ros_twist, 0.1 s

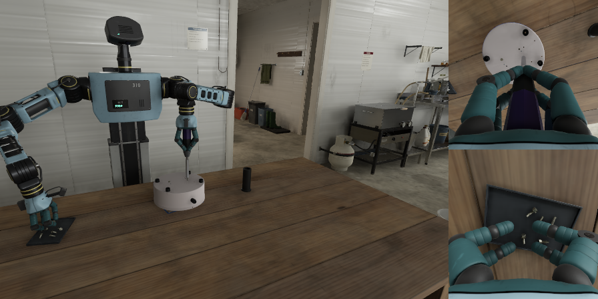R 470 -335 774, 1 20 -98, 100 -5 0, 23, tips 19 -20 109, 19 20 110, -19 20 109, -19 -20 110. L 453 169 1002, 0 -1 -100, 33 94 -1, 0, tips 20 6 128, 19 -7 129, -19 -8 129, -19 10 130. Base. Camera 1443 -146 1320, -86 42 -30, 43 90 2

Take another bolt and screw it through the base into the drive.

right_twist: {linear: {x: 0.000, y: 0.000, z: 0.000}, angular: {x: 0.00, y: 0.00, z: 0.00}}
right_gripper: {position: 0.023}
right_thumb: {thumb_x: 0.000, thumb_y: 0.000, thumb_z: 0.000}
right_index: {index_x: 0.000, index_y: 0.000, index_z: 0.000}
right_middle: {middle_x: 0.000, middle_y: 0.000, middle_z: 0.000}
right_ring: {ring_x: 0.000, ring_y: 0.000, ring_z: 0.000}
left_twist: {linear: {x: 0.003, y: -0.002, z: -0.007}, angular: {x: 0.00, y: 0.00, z: 0.00}}
left_gripper: {position: 0.000}
left_thumb: {thumb_x: 0.000, thumb_y: 0.000, thumb_z: 0.000}
left_index: {index_x: 0.000, index_y: 0.000, index_z: 0.000}
left_middle: {middle_x: 0.000, middle_y: 0.000, middle_z: 0.000}
left_ring: {ring_x: 0.000, ring_y: 0.000, ring_z: 0.000}
cmd_vel: {linear: {x: 0.000, y: 0.000}, angular: {z: 0.00}}
